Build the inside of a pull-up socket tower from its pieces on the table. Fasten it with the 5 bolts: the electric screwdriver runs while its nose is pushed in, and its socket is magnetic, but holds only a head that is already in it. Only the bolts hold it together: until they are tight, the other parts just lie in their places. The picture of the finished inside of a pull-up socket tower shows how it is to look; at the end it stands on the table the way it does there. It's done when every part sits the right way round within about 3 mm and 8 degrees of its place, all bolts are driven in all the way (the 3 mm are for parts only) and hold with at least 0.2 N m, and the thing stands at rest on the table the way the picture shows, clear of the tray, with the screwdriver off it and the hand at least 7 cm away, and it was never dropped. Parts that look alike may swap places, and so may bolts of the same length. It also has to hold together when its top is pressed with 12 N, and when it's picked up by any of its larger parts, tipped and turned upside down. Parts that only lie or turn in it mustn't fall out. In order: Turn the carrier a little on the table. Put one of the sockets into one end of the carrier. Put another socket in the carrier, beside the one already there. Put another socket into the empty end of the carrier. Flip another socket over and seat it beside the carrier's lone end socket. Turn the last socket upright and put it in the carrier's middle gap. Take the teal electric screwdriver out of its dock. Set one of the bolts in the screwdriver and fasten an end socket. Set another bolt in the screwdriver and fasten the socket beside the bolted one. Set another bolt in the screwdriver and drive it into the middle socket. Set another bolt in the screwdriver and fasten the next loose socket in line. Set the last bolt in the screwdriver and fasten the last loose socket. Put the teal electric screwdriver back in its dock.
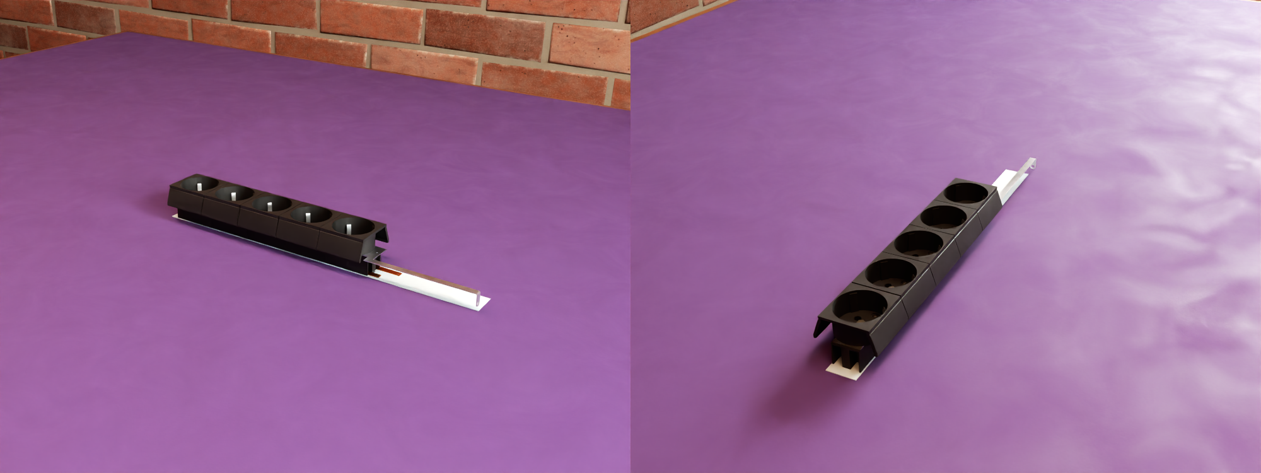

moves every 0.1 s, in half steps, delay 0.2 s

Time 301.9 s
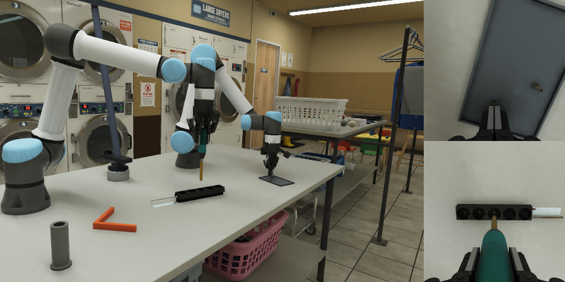C510 R494552546499600501416500445032 L579604625501600499438500422000

L498490499500500500512
L498488501
L499492502
hold
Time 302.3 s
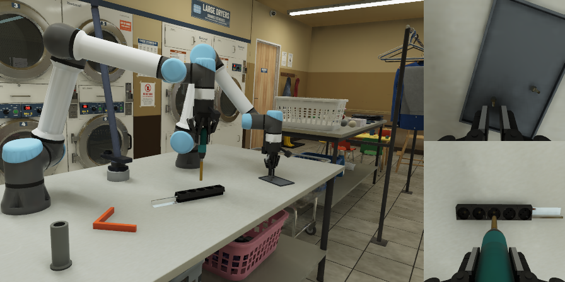C510 R494552546499600501416500445032 L579603624501600499438500422012

hold
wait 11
L500504500
L500508500
L500512500
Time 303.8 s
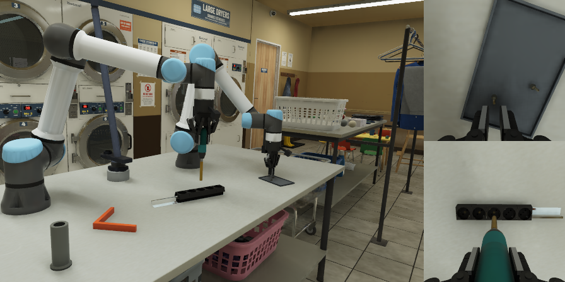C510 R494552546499600501416500445032 L579602624501600499438500422012

L500510500
L500510500
L500508500
L500508500
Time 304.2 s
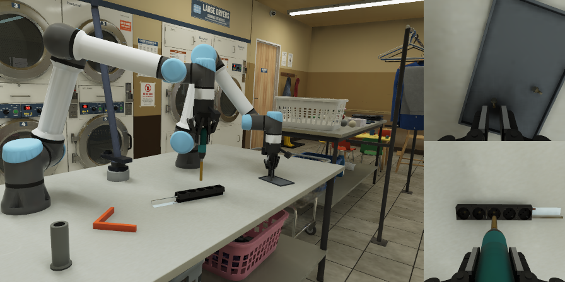C510 R494552546499600501416500445032 L579604624501600499438500422012

L500506500
L500506500
L500500500
hold
